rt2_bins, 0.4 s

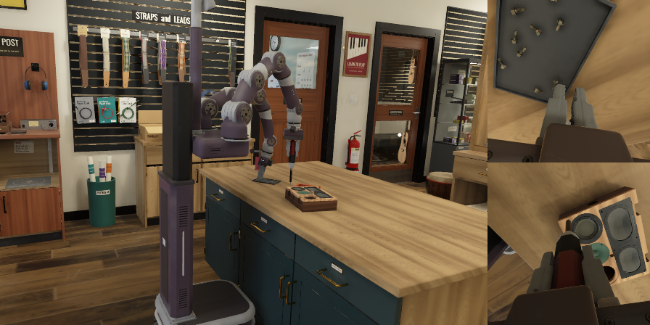R 431 -64 231, 0 0 -100, 91 -41 0, 31. L 442 280 39, -16 18 -97, -70 -71 -1, 10. Base. Camera -626 -1690 554, 43 88 -19, 90 -43 3

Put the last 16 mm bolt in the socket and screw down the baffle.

0 128 128 125 128 128 128 255 128 146 123 137 142 111 227 128 128 128
